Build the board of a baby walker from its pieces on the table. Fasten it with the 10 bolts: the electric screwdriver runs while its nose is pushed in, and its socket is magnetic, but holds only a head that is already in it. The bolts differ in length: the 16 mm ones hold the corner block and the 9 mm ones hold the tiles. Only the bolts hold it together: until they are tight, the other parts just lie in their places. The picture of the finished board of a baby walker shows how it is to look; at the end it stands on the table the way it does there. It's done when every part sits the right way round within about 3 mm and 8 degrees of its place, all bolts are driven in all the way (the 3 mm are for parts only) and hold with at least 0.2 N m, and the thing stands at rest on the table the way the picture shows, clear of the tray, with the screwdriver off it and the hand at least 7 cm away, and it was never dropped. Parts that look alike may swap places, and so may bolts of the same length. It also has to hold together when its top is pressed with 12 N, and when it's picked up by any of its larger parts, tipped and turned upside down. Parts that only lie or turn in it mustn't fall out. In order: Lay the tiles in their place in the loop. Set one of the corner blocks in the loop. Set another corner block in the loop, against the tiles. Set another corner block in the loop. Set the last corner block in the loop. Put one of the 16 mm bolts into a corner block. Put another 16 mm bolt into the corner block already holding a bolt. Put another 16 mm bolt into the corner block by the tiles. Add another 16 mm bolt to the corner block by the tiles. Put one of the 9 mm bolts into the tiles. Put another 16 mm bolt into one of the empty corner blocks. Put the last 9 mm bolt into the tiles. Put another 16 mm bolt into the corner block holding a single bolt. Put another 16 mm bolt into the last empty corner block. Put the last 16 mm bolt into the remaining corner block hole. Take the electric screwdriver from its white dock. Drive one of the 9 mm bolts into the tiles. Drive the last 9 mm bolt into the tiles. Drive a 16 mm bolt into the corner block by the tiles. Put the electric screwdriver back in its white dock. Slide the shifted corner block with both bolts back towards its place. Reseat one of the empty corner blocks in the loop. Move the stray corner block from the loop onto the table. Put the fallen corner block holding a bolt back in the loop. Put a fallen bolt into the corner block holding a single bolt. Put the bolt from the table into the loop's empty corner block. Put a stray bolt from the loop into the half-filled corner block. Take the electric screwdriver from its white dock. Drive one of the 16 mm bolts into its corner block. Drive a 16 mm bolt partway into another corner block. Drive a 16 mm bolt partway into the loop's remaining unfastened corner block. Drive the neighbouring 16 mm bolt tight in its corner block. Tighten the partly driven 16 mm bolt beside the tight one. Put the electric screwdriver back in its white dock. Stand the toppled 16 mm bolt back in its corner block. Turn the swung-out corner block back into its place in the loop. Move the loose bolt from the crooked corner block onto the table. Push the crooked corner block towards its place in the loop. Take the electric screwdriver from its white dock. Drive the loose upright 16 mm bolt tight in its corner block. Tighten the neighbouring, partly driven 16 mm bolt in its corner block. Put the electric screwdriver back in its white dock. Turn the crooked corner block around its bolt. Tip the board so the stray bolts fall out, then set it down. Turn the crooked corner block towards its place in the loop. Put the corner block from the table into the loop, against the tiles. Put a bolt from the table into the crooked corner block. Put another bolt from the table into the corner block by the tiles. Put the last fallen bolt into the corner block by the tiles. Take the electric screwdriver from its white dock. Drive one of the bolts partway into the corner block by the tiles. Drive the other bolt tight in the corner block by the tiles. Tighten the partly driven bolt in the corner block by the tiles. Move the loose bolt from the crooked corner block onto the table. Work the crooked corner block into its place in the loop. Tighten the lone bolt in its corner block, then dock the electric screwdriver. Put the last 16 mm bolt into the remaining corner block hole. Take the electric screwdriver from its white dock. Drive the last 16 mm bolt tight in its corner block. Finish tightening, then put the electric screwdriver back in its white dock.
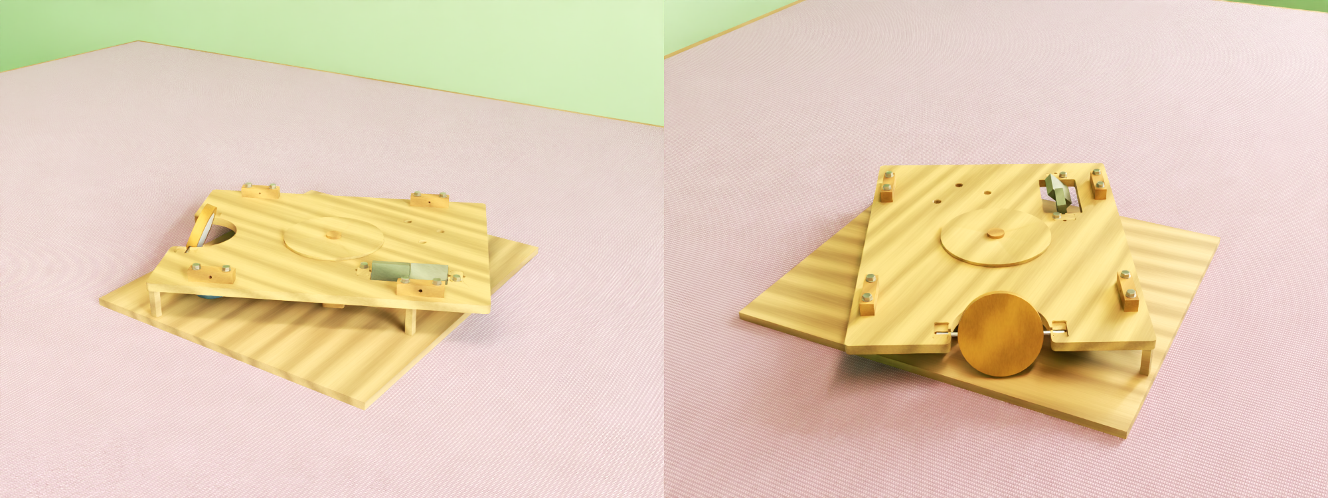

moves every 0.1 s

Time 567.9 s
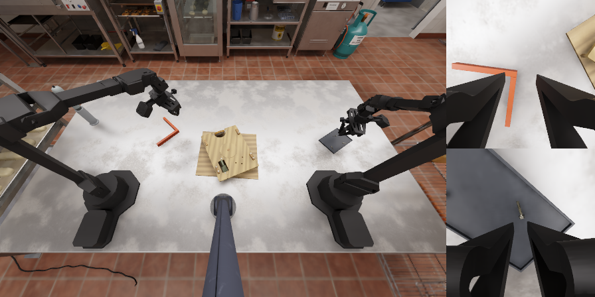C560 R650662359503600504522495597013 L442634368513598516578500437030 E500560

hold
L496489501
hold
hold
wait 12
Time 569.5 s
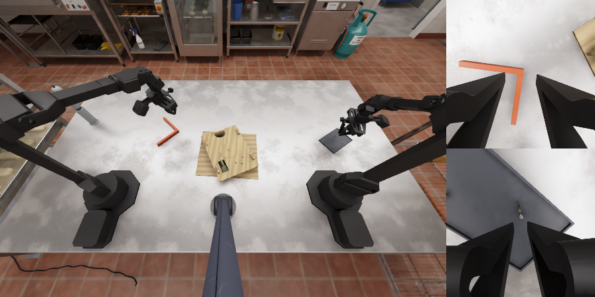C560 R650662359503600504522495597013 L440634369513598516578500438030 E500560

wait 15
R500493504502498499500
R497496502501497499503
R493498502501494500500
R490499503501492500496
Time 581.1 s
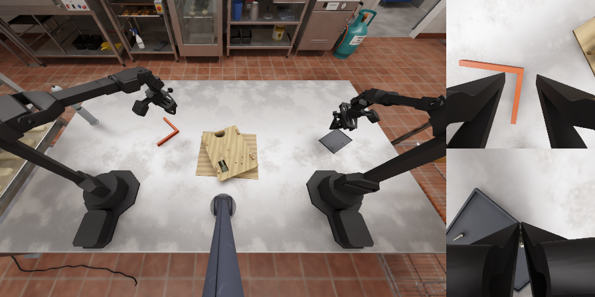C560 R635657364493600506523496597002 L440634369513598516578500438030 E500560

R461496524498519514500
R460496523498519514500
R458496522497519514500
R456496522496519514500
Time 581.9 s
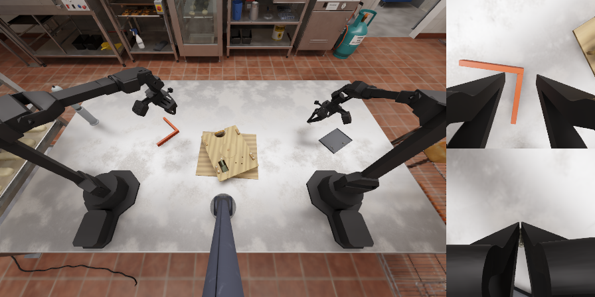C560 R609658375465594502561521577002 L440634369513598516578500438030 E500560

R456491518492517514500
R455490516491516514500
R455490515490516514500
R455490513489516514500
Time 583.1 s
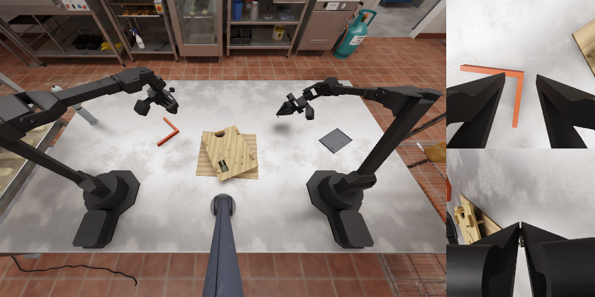C560 R567653383429570492569571516002 L442634371513597519576502435030 E500560

R455483506484511512500 L551487519514513500500
R455483505483510512500 L559485519516515500485
R456483505483509512500 L564484516517516500500
R457483505482509511500 L567484513518516499500
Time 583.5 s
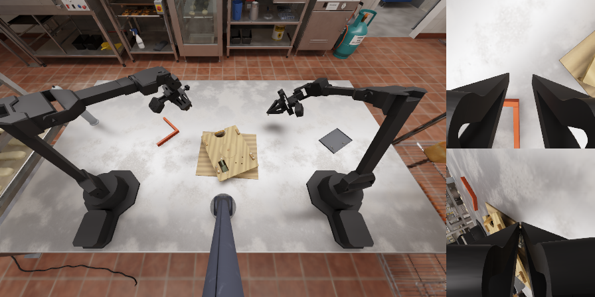C560 R554650383420559488560579491002 L459632376515594530565513426017 E500560

R457483503482509511500 L568484509518516498500
R458483501481508511500 L569482506517515497500
R458483499481508511500 L569481502517515497500
R459482499481507510500 L569481498516515497500
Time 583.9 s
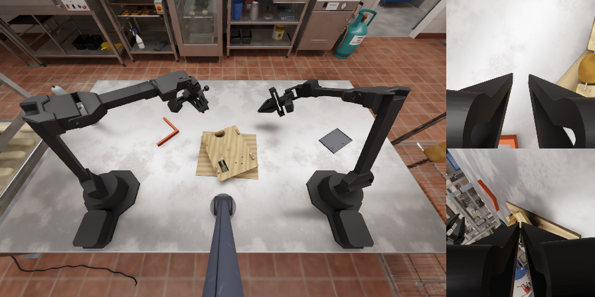C560 R541648382414548484550580466002 L479629377521588542552526419015 E500560

R459482499481506510500 L569482493516515496500
R459481498480506510500 L568483490515515496500
R460481497480505510500 L566485488515514495500
R462480496480505510500 L561488489514513495500
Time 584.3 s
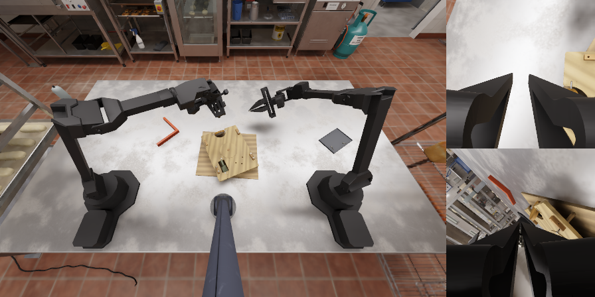C560 R529645381409536480540572444002 L500628374530581551539538416015 E500560

R465481496481504509500 L550493494511510496500
R468482497482503509500 L538497500508507496500
R472483498484502508500 L524499507
R476484499487502507500 L514499511
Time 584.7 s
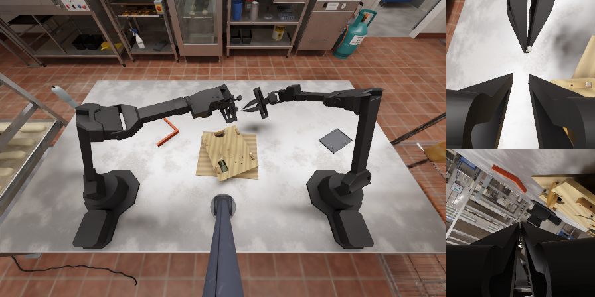C560 R519642379406524477533560427002 L513630372537576554532544416015 E500560

R480484499489501506500 L508495510
R483485499491501505500
R486486499493501505500
R488488500495501504500
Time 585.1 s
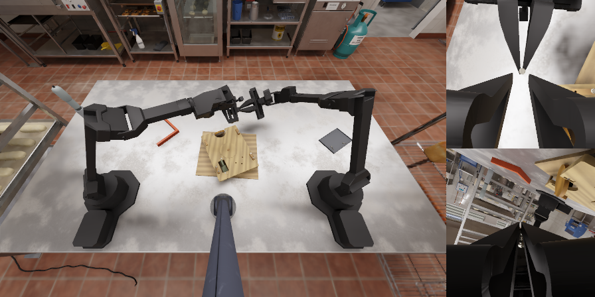C560 R514640378404517476529551419002 L514632374537576554531545416015 E500560

R491489501
L503488503
hold
hold
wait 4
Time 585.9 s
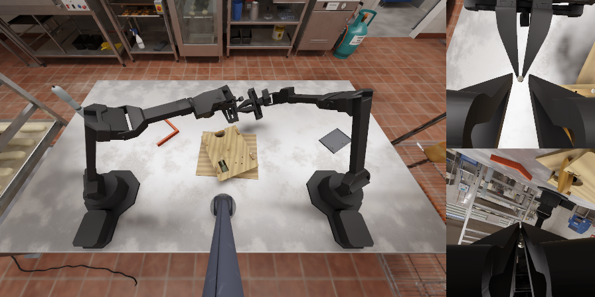C560 R512640377404515476528548417002 L515632374537576554531545416015 E500560

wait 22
L503489503
L504489504
L504491505
L505491506
L504492507
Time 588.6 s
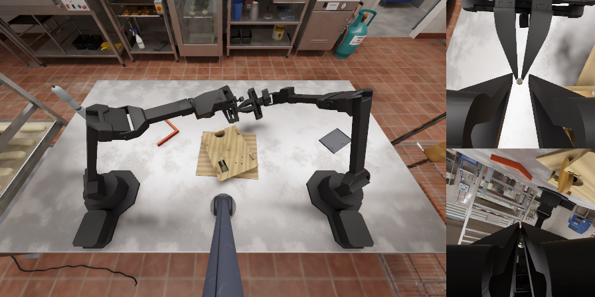C560 R512640377404515476528548417002 L515632374537575554531545416015 E500560

L504491507
L503491506
L504490506
hold
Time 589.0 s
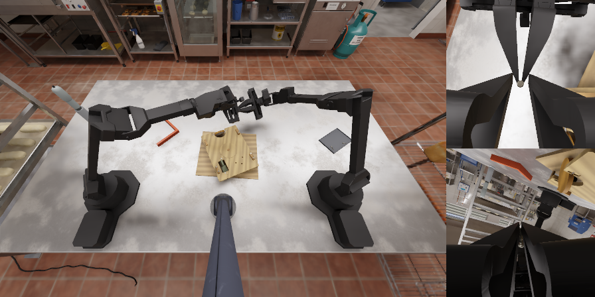C560 R512640377404515476528548417002 L516634375537576554531545416015 E500560

L503489504502500497485
R498491502501500502500 L502488504
hold
hold
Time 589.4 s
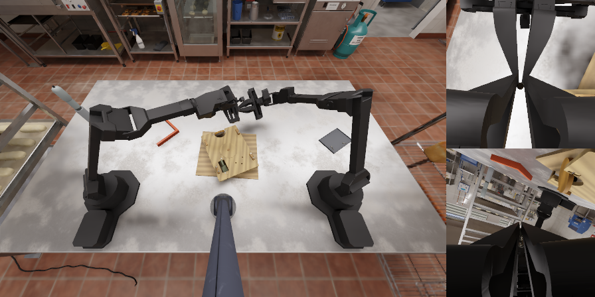C560 R512640377404515476528548417002 L516633376537575554531545416006 E500560

hold
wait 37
R498490502502500502514 L501487503
R498488502502500502509 L501483502502500497500
R498486502 L501480502
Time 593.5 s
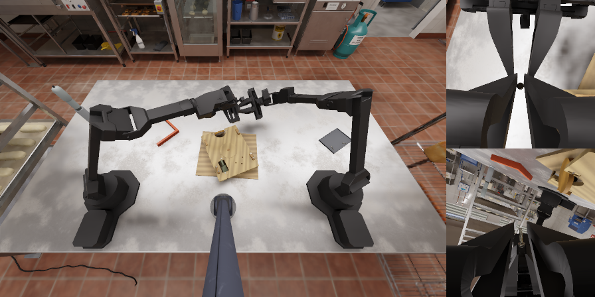C560 R512640377404515476528548417013 L516633376537575554531545416006 E500560

hold
R500485502
R506483503503500502500
R515481505504500501500 L501478500502500496500
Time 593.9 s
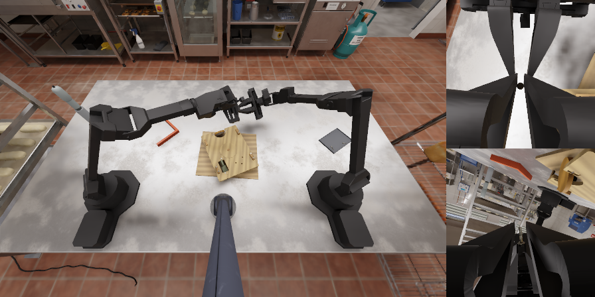C560 R512640377404515476529548417011 L516634376537575554531545416006 E500560

R528483508503501499500 L499472496
R541485512503503495500 L498469490500499494500
R552490515502505490500 L498469484496498491500
R559495515501506485500 L500473480491496488500
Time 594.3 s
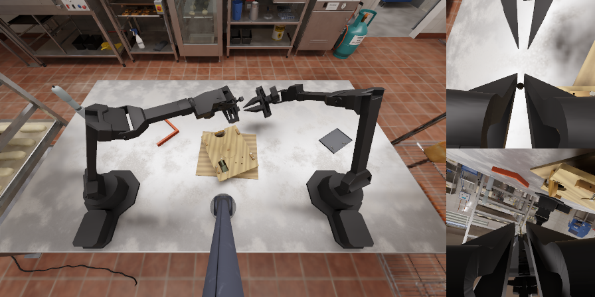C560 R525641381405523478530544416011 L515632373538576552534541415006 E500560

R562498512500508482500 L502482480487494487500
R563500508500508480500 L503492482484492486500
R563501503501509480500 L504504484482491487500
R564501501501509480503 L504511486482490488500
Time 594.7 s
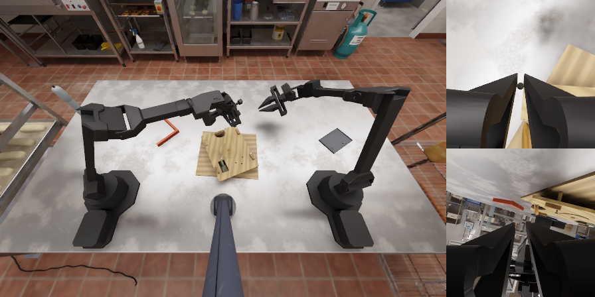C560 R545645383411543485531534411011 L516637367542581541544520413006 E500560

R565502501500509480500 L505512488483490489500
R566502501500510480500 L505514489484491490500
R566502499500510481500 L505517491487493492500
R565501496500510481500 L504518495491495494500
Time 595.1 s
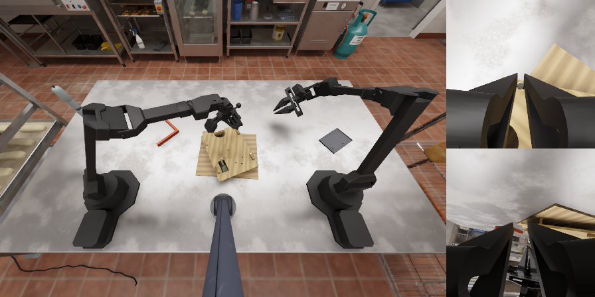C560 R566649383422562492528524407014 L517643363546583530553501415006 E500560

R564500493500511481500 L502515498
R563500491500511481500 L501511501498498497500
R562500491500511481500
R563500489500511481500
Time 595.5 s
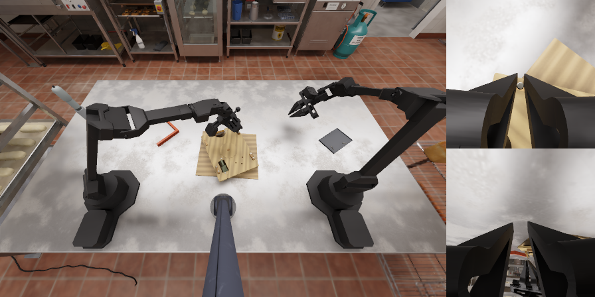C560 R586652380436576499520515403014 L517648362547583529555498416006 E500560

R564500487500512481500
R565499485500512481500
R564498483500512481500
R563498481499512481500
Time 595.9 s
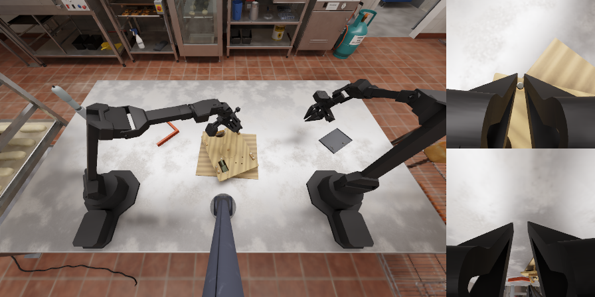C560 R607654375453588503509509401014 L517648362547583529555498416006 E500560

R561498479499512481500
R561497477500512481500
R560496474500512481500
R559495472500512481500
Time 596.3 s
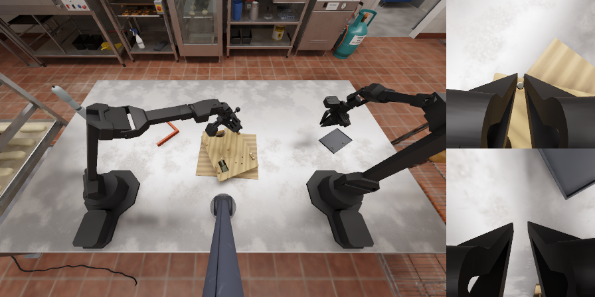C560 R626655367472596505497505400014 L517648362547583529555498416006 E500560

R557495469500512481500
R556496467500512481500
R554497466500512482500
R550501467499511483500
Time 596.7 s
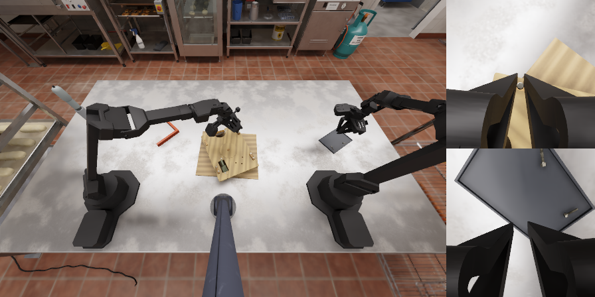C560 R643656356492599505484504401014 L517648362547583529555498416006 E500560

R540508472499509486500
R528514479499506490500
R515515488
R507513494
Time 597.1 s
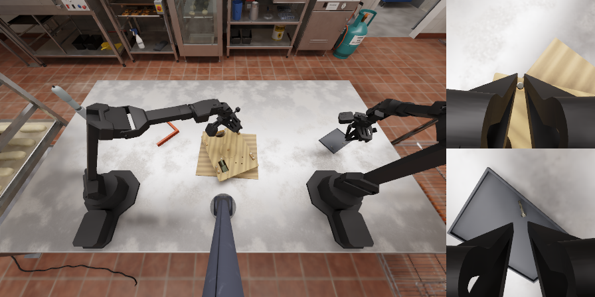C560 R652660349502600504478504403014 L517648362547583529555498416006 E500560

R502509498500500498500
hold
hold
hold
hold
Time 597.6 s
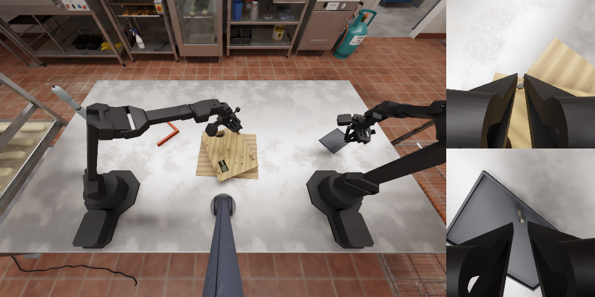C560 R652662349503600503478504403014 L517648362547583529555498416006 E500560

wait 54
L502492502
hold
hold
hold
hold
hold
hold
hold
hold
hold
hold
hold
hold
hold
R501500501 L502493502
R500502501 L502494501
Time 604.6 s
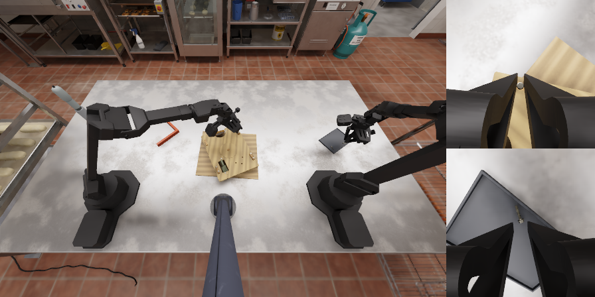C560 R652662349503600503478504403014 L517649362547584529555498416006 E500560

R500505500 L503496500
R500507500 L502498500
R500508500 L502499500
R500508500 L502499500
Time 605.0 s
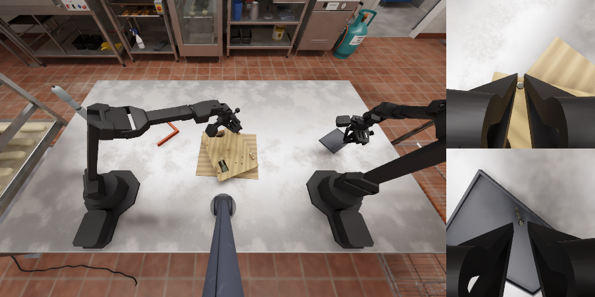C560 R652664349503600504478504403014 L517650362547583529555497417006 E500560

R499507500 L502499500
R500505500 L502498500
R500504500 L502498500
R500503501 L503498500
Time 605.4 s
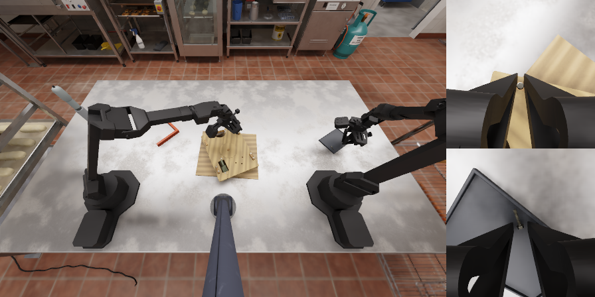C560 R652666348503600503478504403014 L517651362547583529555497417006 E500560

R500503501
hold
R500502501
L502494500501500498500
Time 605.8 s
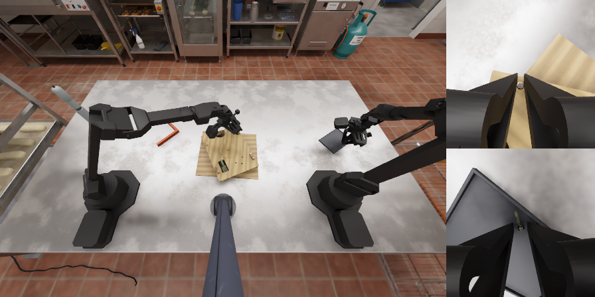C560 R652667349503600504478504403013 L517652362547583529555497417006 E500560

R500502500500500500487
hold
R500502500
hold
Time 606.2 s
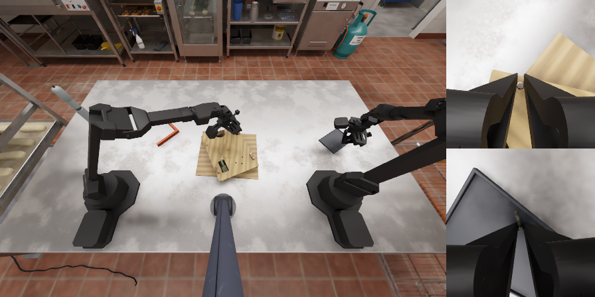C560 R652667349503600504478505403006 L517652362547583529555497417006 E500560

hold
hold
hold
hold
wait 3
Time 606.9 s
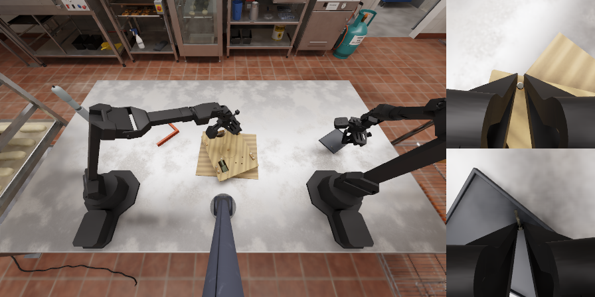C560 R652667349503600504478505403006 L517652362547583529555497417006 E500560

hold
hold
hold
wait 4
R500501501
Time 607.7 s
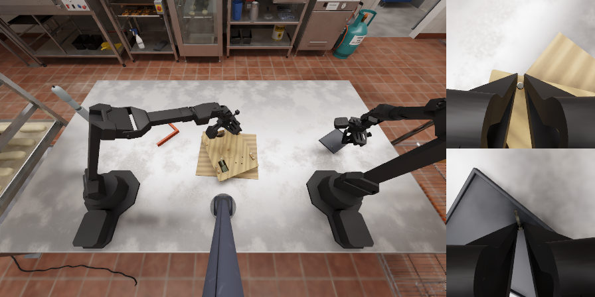C560 R652667349503600504478505403006 L517652362547583529555497417006 E500560

R500495505501500499500 L505490501
R499490510503500499500 L507489501
R496492513502500499500 L507489502
R493494515 L507490502
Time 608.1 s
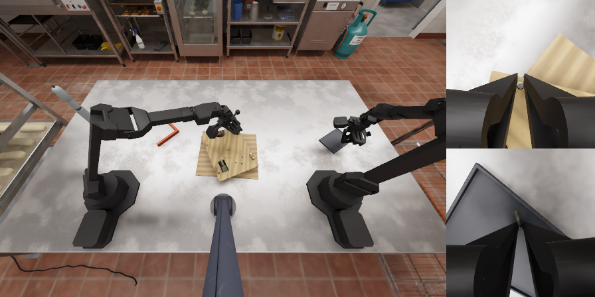C560 R651666350503600504477505403006 L518652362547584529556497417006 E500560

R494497515 L504493501
R496500512 L502496499
L501496499
R501498508502500499514
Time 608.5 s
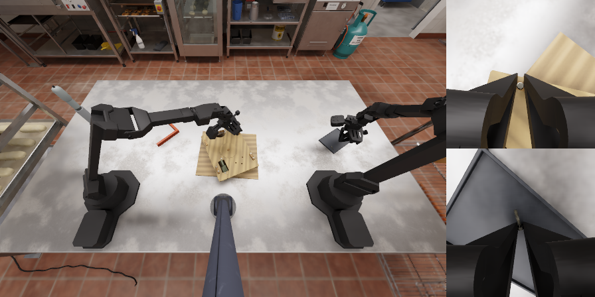C560 R649667352503600504478505403006 L518653362547583529555497417006 E500560

R502497507502500499507
hold
hold
hold
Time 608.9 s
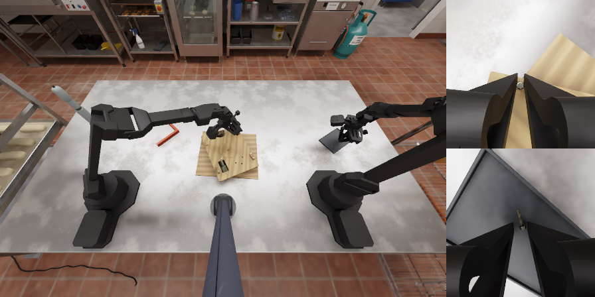C560 R649667352504600505477505403013 L518653363548583529555497417006 E500560

hold
R501496505
R502490505
R502483505502500499500
